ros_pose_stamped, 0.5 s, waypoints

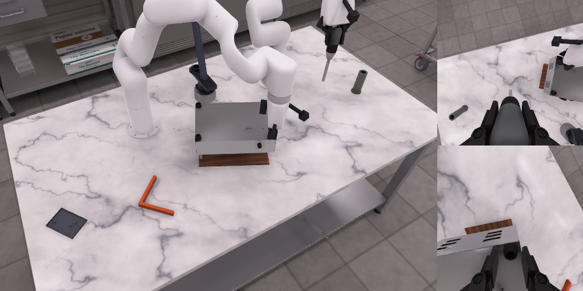R 477 24 191, 0 -1 -100, 78 -63 1, 36. L 399 300 430, 32 -8 -95, -25 -97 0, 36. Camera 1110 -552 1049, -58 33 -75, 49 87 0
right_pose: {position: {x: 0.4773, y: 0.0240, z: 0.1912}, orientation: {x: 0.902, y: 0.432, z: -0.001, w: 0.003}}
right_gripper: {position: 0.0362}
left_pose: {position: {x: 0.3993, y: 0.3000, z: 0.4301}, orientation: {x: 0.978, y: -0.126, z: 0.164, w: 0.020}}
left_gripper: {position: 0.0361}

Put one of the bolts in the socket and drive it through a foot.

right_pose: {position: {x: 0.4790, y: 0.0259, z: 0.2334}, orientation: {x: 0.902, y: 0.431, z: -0.001, w: 0.003}}
left_pose: {position: {x: 0.3991, y: 0.2999, z: 0.4313}, orientation: {x: 0.978, y: -0.125, z: 0.164, w: 0.018}}
left_gripper: {position: 0.0262}
